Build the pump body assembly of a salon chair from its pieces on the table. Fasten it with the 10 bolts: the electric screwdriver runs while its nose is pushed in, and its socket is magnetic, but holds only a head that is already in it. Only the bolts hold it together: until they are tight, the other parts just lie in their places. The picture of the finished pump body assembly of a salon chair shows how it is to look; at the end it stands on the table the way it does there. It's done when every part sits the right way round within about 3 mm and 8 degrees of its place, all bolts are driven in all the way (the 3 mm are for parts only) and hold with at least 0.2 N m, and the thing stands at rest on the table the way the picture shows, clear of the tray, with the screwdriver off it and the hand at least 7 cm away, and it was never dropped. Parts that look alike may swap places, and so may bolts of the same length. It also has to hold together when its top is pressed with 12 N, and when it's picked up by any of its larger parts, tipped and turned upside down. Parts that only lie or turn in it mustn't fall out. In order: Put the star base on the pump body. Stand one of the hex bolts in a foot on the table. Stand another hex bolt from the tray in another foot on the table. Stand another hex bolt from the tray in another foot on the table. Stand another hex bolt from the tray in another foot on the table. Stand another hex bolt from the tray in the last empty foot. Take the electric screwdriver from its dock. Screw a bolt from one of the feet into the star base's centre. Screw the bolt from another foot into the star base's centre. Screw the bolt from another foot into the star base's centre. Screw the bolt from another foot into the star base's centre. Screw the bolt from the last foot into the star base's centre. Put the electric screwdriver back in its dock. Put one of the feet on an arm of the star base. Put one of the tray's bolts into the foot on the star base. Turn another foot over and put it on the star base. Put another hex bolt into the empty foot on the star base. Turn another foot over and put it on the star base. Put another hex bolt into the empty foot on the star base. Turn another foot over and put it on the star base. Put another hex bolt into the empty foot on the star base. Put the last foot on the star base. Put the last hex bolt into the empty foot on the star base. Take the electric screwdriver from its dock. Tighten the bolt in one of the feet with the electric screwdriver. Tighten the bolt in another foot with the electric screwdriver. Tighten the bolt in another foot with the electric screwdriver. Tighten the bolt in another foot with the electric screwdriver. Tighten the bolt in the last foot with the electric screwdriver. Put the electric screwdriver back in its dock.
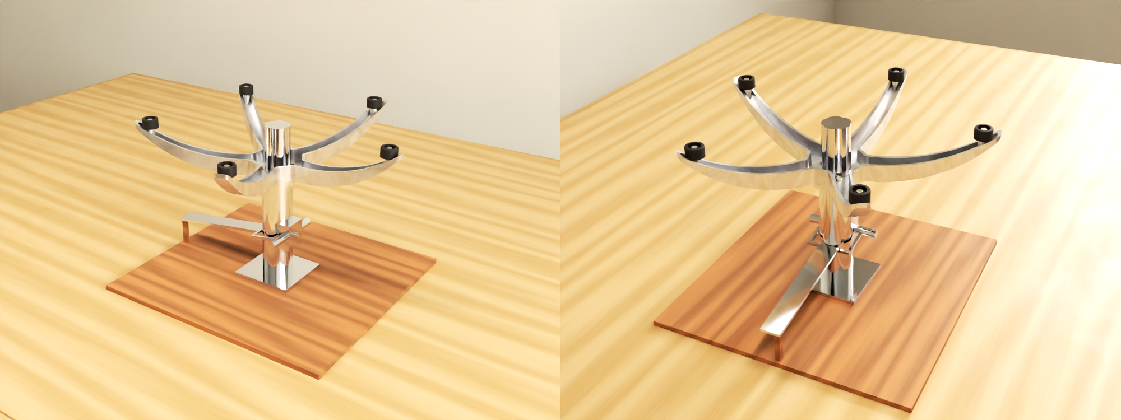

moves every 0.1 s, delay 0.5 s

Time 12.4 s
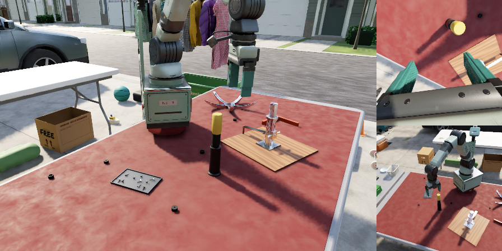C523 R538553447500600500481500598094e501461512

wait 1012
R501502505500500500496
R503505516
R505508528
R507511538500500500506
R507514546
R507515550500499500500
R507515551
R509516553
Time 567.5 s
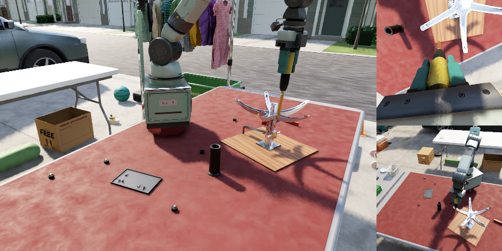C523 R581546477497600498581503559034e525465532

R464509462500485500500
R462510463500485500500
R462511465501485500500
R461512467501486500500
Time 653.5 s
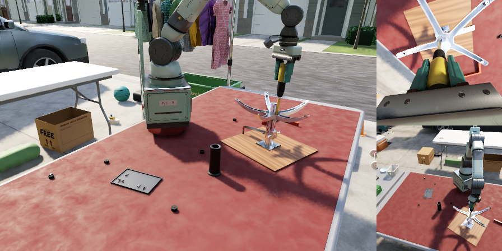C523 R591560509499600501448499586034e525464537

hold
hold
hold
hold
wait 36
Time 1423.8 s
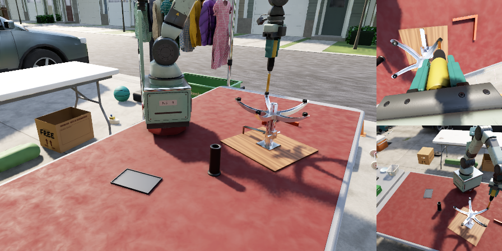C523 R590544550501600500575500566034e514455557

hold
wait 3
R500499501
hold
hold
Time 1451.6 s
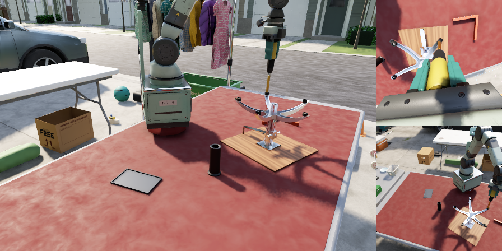C523 R590545550501600500575500566034e515456557

R482498475500514500500
R478503469500517500500
R476506467500518500500
R475506466500519500500
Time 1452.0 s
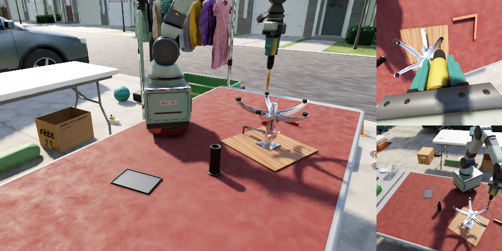C523 R589541549501600500577499564034e512455557

R474506466500519501500
R473507465500520501500
R473507466499520500500
R474506467499519500500
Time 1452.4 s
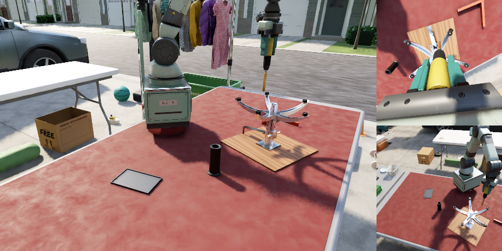C523 R581541538501600500588499547034e507453554

R474507466500519500500
R475508466500519500500
R475508466500519500500
R475507468500519501500
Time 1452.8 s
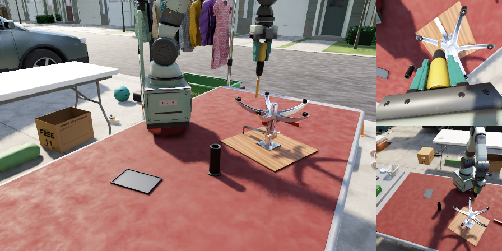C523 R571544524500600500598500521034e502451551

R474507467500520501500
R474506467500520500500
R474507467500519500500
R473508466499519500500
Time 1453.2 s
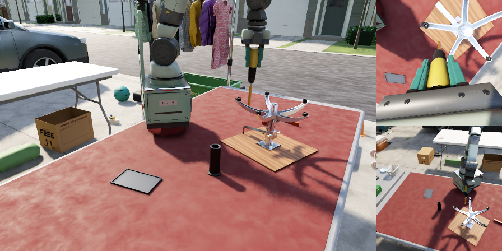C523 R560548510501600499600499493034e499450549

R475509466499519500500
R475509465500520500500
R475508464500520500500
R474508465500519500500
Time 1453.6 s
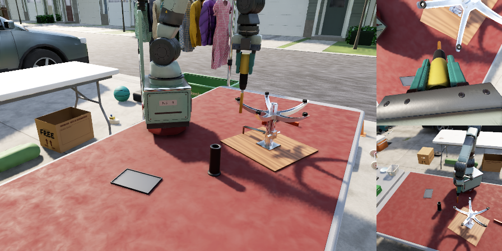C523 R550551496500600500594500465034e499451545

R475507466500518500500
R475507467500518500500
R478509471499516501500
R482513476499514501500
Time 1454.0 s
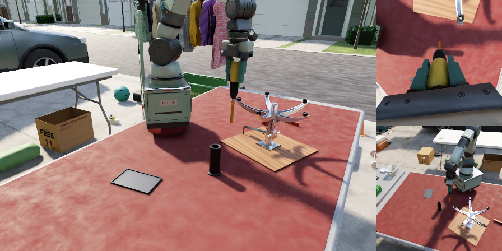C523 R539555481500600500580500440034e502452541

R488518484500509500500
R493522491500505500500
R497526497
R499529500500501500500
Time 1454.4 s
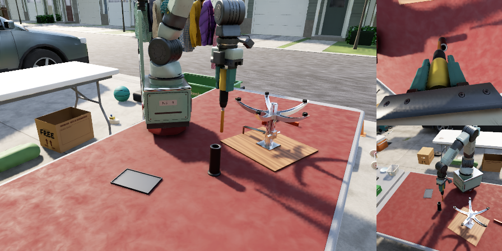C523 R529558467500600500562500421034e507455533

R499529500
R500528500
R500527500
R501525500
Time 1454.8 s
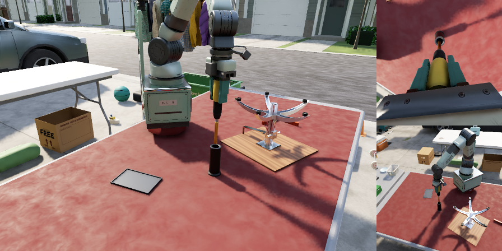C523 R525567461499600500552500415034e511459526

R500522499
R501519500
R501514500
R501508500
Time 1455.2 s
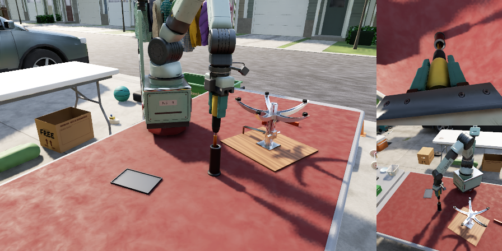C523 R524579461500600500552500414034e516464521

R500503500
R500501500
hold
R500499500
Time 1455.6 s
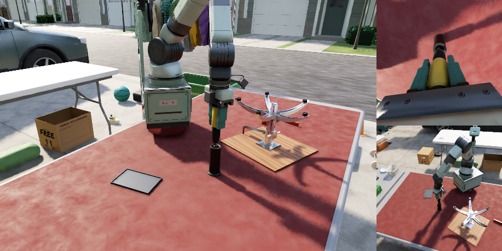C523 R525588461500600500552500414034e519468515

hold
hold
hold
hold
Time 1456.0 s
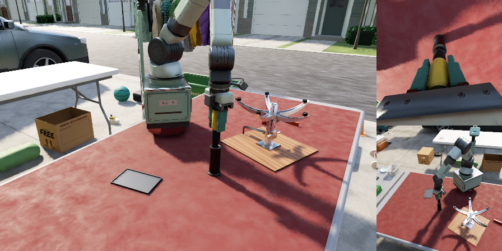C523 R525590461500600500552500414034e520469514

hold
R500500500
R500502500
R500504500
R500505500
R500504500
R500504500
R500504500
R500504500
R500503500
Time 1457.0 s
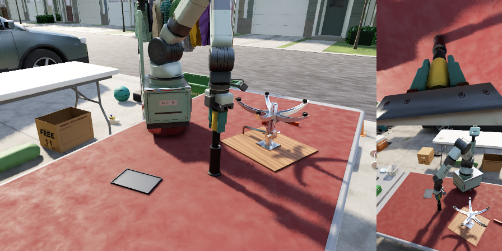C523 R525591461500600500552500414034e520470513

R500503500
R500499500
hold
hold
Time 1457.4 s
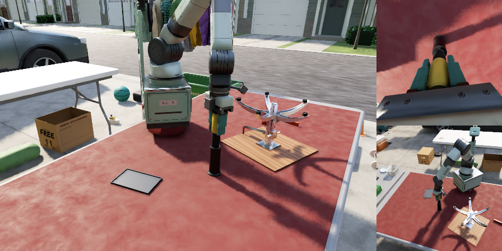C523 R525593461500600500552500414034e521471512

hold
hold
hold
hold
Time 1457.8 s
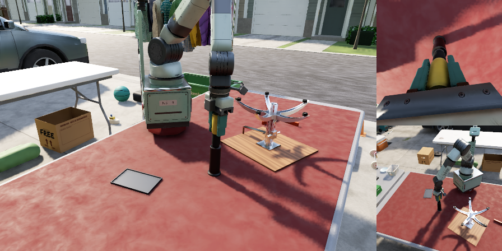C523 R525594461500600500552500414034e521471512

R499500500500500500526
hold
hold
hold
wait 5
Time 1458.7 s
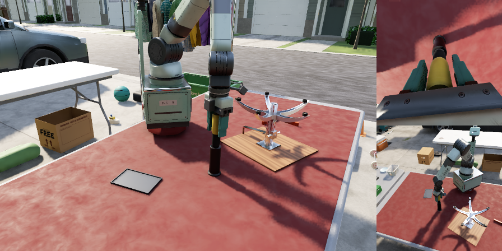C523 R525594461500600500552500414058e521471512

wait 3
R500494500
R500485499
R500476499
R500471500
R500467500
R500463500
R500466500
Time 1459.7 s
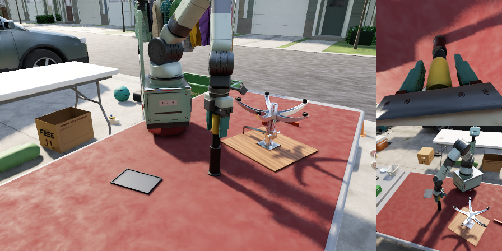C523 R525593461500600500552500414060e521471512

R500469500
R500477500
R501484500
R500492500
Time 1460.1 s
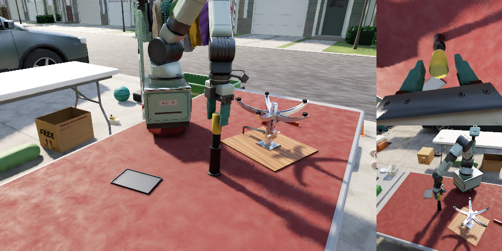C523 R525581460500600499552500414060e517466519

R500497500
hold
hold
hold
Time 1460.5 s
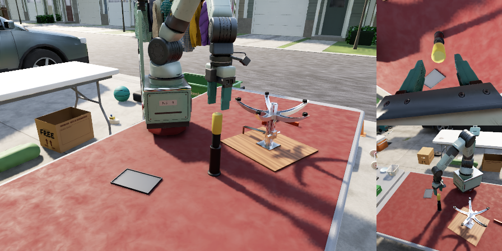C523 R525569460500600499552500414060e513461525

hold
hold
hold
hold
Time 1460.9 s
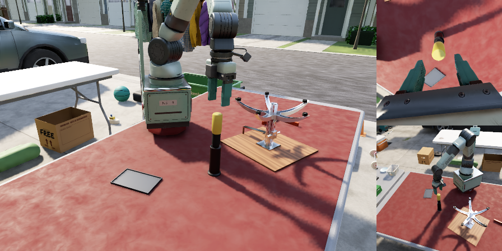C523 R525567461500600500552500414060e512460526

hold
hold
hold
hold
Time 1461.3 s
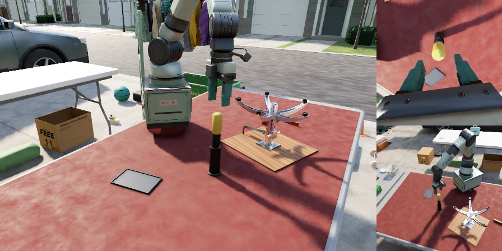C523 R525567461500600500552500414060e512460526

hold
hold
hold
hold
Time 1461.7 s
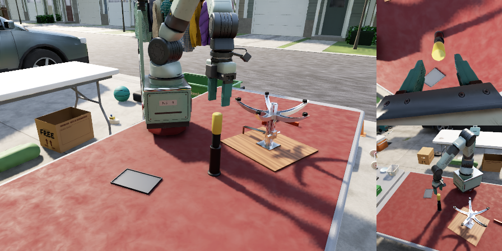C523 R525567461500600500552500414060e512460526

done
